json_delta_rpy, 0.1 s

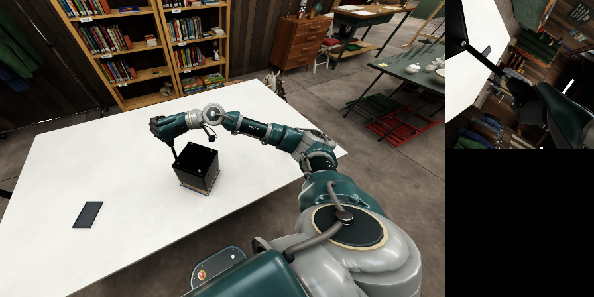R 568 20 351, 81 56 -17, -57 82 -5, 0, tips 36 65 102, 19 35 72, 5 34 72, -9 29 68, -20 28 66. Base. Head -25 52. Camera 122 -36 715, 55 -26 -79, -43 -90 0

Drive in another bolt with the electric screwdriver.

{}
